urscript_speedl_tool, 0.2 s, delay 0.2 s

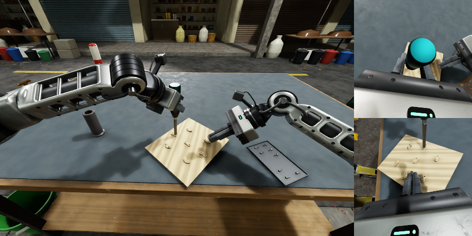R 119 321 315, -76 64 3, 2 -2 100, 2. L -2 238 376, 44 70 56, 79 0 -61, 35. Base. Camera 378, 0 60 80, 100 0 0

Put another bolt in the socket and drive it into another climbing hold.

speedl(in_tool([-0.030, 0.002, 0.079, 0.01, 0.04, 0.01]), a=5) # right
rq_move(248) # right
speedl(in_tool([0.000, 0.000, 0.000, 0.00, 0.00, 0.00]), a=5) # left
rq_move(255) # left
set_base([0.000, 0.000, 0.00])
